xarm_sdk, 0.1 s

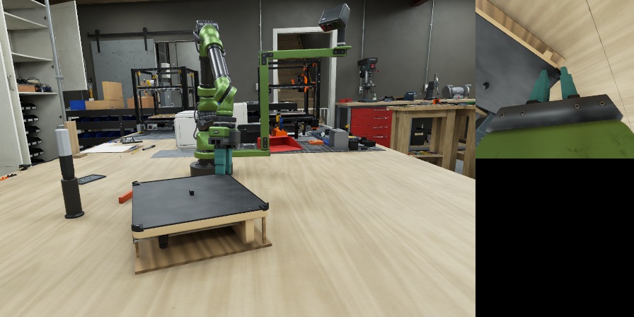R 311 74 94, 16 -5 -99, -90 40 -17, 25. Camera 1141 149 301, -98 -4 -20, -3 100 -3
arm.set_servo_cartesian([310.6, 74.2, 94.4, -170.5, 0.8, -113.7])
arm.set_gripper_position(225)

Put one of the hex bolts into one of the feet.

arm.set_servo_cartesian([310.6, 74.2, 96.4, -170.5, 0.8, -113.7])
